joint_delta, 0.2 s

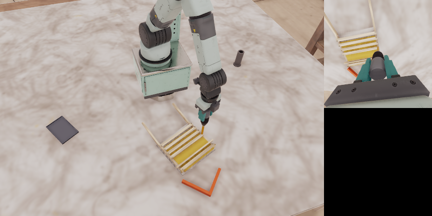R joints -13 28 3 123 4 30 -10, 375 80 195, -3 5 -100, -36 93 5, 36. Camera 901 -280 1010, -59 19 -78, 30 95 0

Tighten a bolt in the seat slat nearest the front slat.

R564507524488559520407464
